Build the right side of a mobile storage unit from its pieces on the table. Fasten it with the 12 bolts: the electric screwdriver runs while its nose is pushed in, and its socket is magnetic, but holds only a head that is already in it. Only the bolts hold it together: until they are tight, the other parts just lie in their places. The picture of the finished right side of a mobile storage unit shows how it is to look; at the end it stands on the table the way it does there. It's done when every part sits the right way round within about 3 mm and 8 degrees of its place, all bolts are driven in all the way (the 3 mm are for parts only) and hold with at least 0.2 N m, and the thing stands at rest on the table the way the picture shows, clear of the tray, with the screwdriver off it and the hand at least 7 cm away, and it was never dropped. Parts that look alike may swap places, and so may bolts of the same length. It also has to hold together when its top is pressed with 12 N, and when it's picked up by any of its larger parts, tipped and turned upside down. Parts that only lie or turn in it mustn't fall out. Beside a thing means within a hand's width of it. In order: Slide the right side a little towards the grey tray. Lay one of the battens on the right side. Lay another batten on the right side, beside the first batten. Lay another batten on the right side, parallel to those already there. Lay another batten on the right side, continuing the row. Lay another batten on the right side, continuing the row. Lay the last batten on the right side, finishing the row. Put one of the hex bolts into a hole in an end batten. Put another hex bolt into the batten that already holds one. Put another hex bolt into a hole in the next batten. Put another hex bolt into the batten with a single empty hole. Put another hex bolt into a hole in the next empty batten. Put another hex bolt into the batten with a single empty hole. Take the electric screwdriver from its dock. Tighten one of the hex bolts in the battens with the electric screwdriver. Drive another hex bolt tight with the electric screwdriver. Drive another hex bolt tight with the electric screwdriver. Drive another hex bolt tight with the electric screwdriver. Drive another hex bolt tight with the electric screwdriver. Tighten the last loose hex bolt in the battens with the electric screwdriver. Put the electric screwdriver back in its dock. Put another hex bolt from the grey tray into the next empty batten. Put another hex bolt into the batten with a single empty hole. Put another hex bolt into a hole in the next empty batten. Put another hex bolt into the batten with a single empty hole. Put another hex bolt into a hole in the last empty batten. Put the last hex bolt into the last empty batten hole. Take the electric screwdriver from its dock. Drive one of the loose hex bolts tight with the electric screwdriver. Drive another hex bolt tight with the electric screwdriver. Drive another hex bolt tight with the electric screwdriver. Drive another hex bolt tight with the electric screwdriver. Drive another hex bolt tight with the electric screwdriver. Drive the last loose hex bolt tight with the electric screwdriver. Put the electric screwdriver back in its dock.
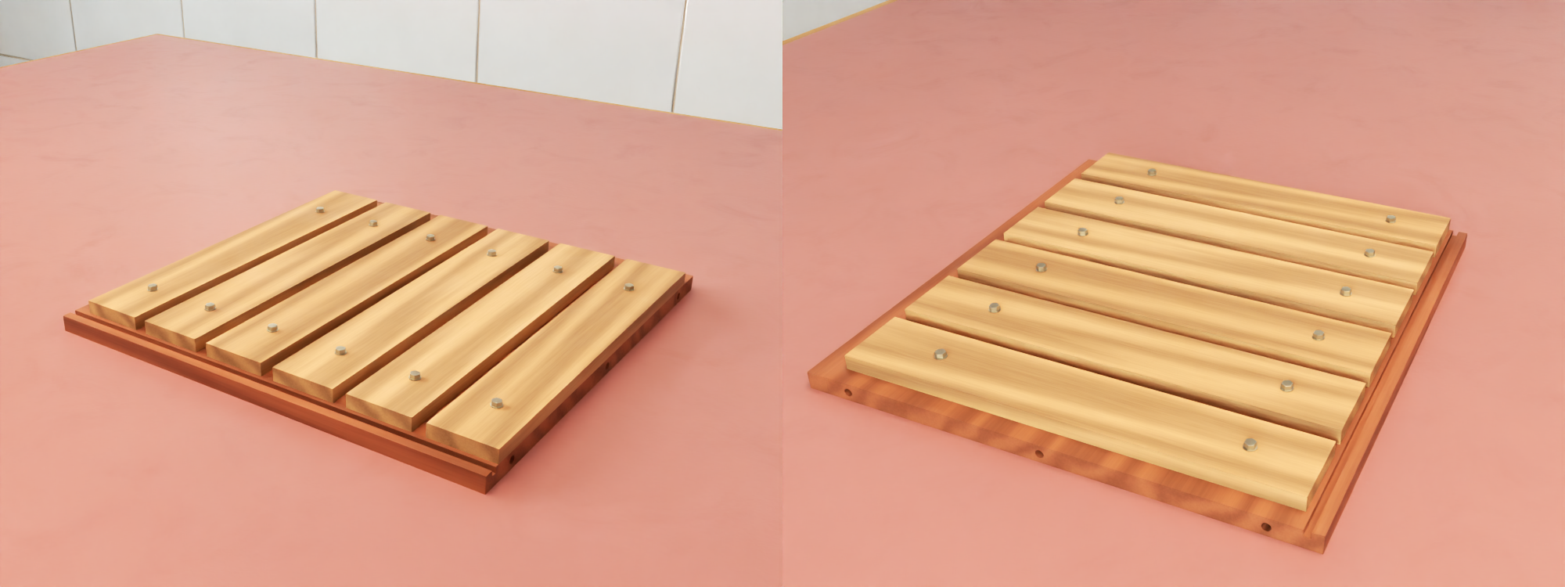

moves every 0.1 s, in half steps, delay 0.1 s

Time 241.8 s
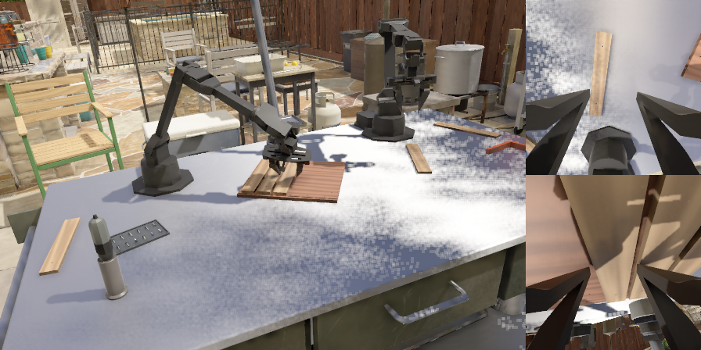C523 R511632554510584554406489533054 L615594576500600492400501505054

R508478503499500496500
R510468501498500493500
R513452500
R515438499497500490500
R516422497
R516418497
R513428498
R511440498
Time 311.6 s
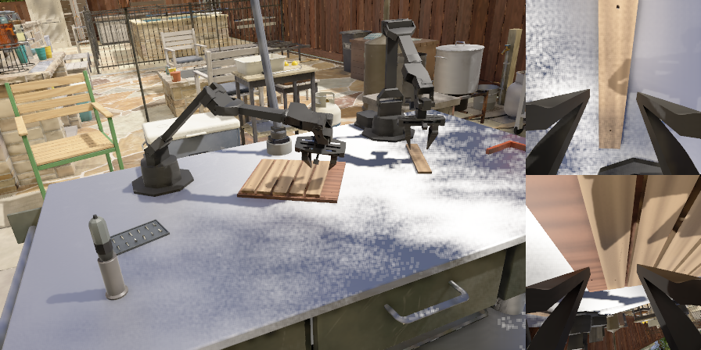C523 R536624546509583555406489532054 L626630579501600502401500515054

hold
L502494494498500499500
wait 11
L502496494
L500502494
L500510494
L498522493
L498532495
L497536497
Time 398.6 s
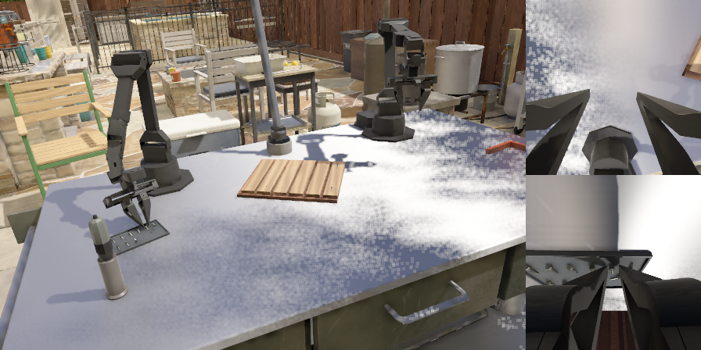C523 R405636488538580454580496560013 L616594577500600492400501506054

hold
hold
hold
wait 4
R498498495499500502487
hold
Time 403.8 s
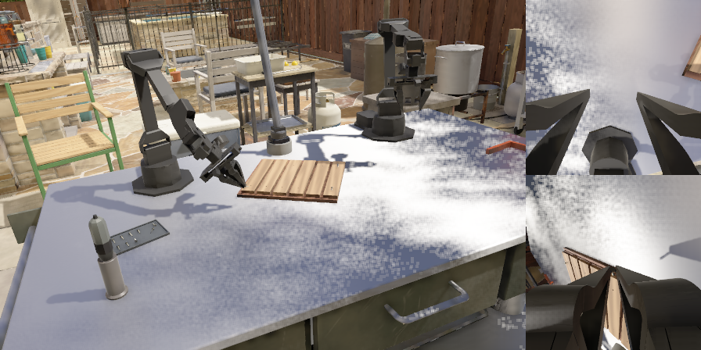C523 R478622515567575498427566519006 L616594577500600492400501506054

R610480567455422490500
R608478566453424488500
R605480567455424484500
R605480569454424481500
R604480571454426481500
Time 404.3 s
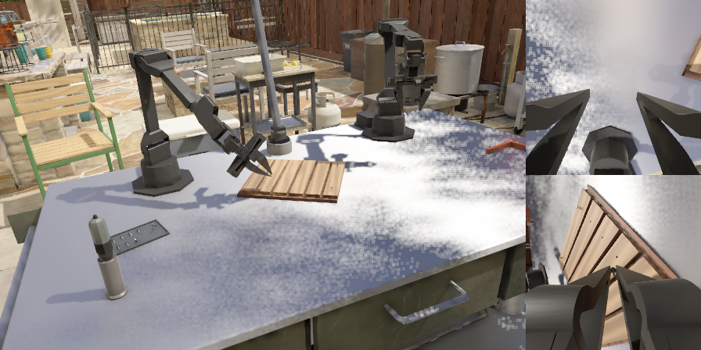C523 R497621530567573513437566459006 L616594577500600492400501506054

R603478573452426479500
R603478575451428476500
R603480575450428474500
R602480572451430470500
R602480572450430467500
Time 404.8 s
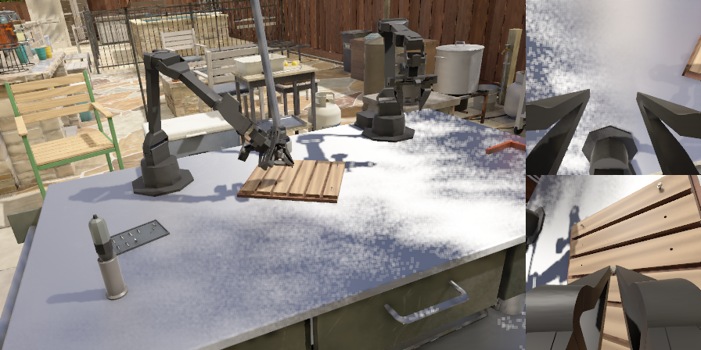C523 R515621545567570524477550417006 L616594577500600492400501506054

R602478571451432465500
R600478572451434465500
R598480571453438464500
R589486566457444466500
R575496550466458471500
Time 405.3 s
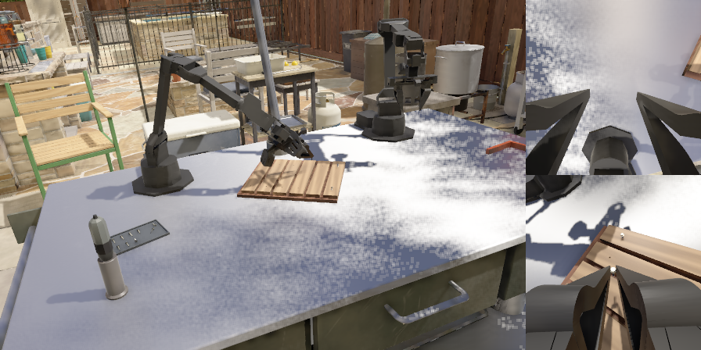C523 R532621559567566533528519406006 L616594577500600492400501506054

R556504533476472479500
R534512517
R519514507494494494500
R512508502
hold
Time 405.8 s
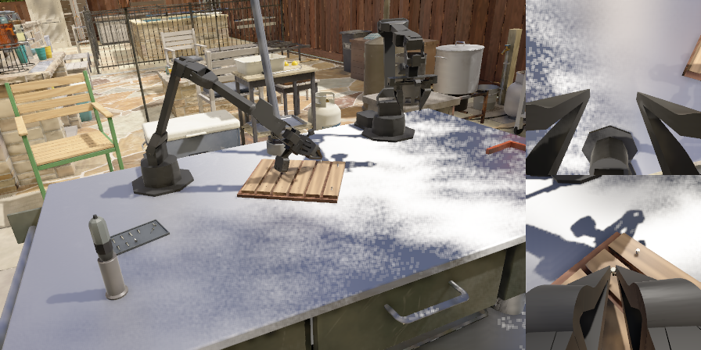C523 R539626564567565536544504410006 L616594577500600492400501506054

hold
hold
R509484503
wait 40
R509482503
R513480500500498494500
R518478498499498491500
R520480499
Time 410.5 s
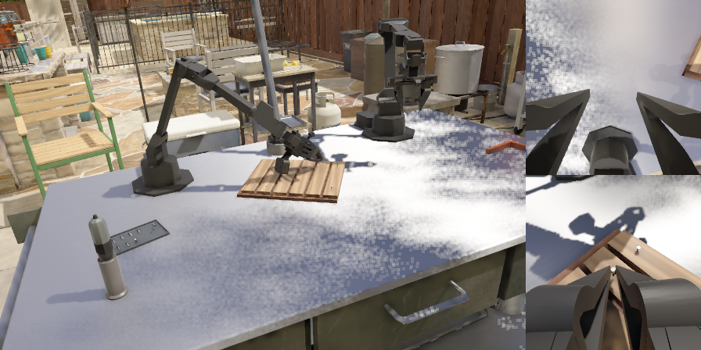C523 R539628564567566536544504410006 L616594577500600492400501506054

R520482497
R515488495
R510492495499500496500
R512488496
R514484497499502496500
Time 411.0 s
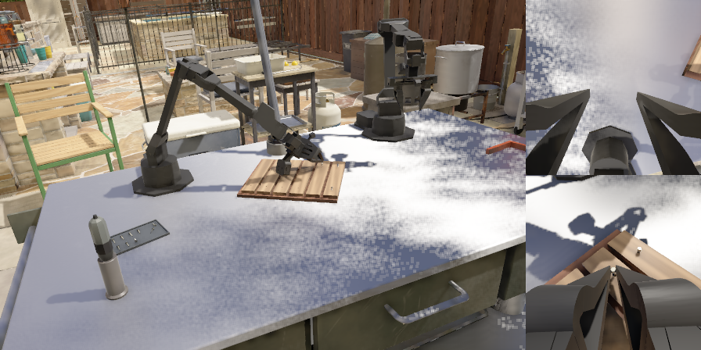C523 R540629565567565537545503411006 L616594577500600492400501506054

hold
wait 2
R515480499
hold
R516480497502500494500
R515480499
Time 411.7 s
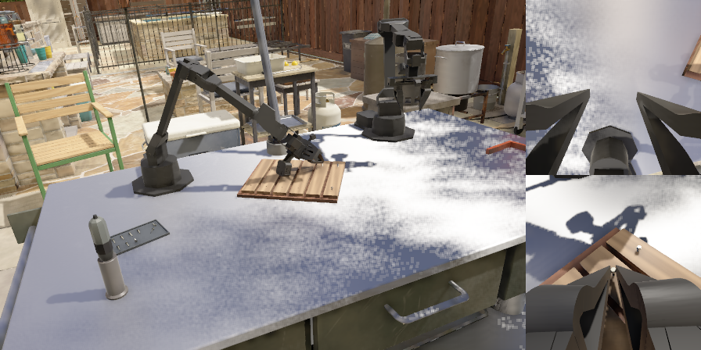C523 R540629564567565536545503411006 L616594577500600492400501506054

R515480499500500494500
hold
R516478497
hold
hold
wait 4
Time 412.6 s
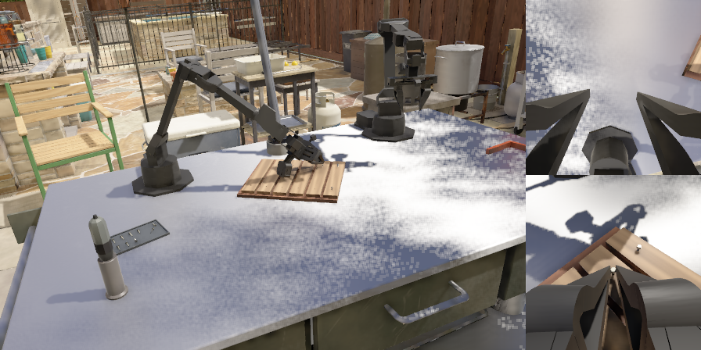C523 R541630564567565536545504411006 L616594577500600492400501506054

hold
hold
R515476499498500493514
R515476499498500493507
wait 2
R513476498
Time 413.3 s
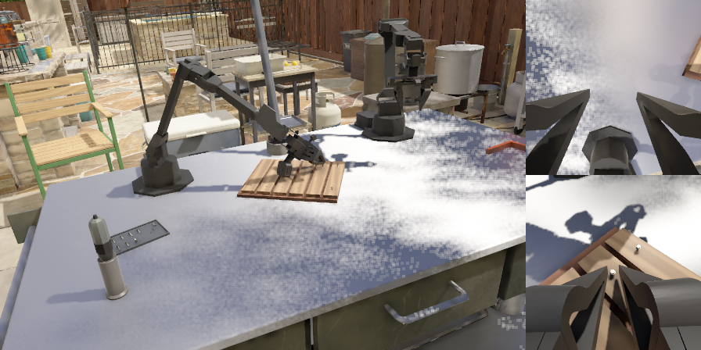C523 R541630564567565536545504411013 L616594577500600492400501506054

R511470500
R509464499501498492500
R499452496
R490440488500500494500
R472434471501504498500
